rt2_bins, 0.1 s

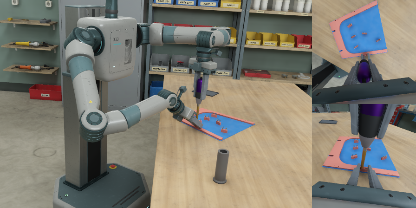R 550 46 28, 25 75 -61, 95 -31 0, 28. L 543 51 166, 0 0 -100, 95 -31 0, 34. Base. Camera 1167 -1331 632, -50 80 -33, 84 54 6

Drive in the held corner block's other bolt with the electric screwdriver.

0 128 128 128 128 128 128 254 128 128 128 128 128 128 255 128 128 128
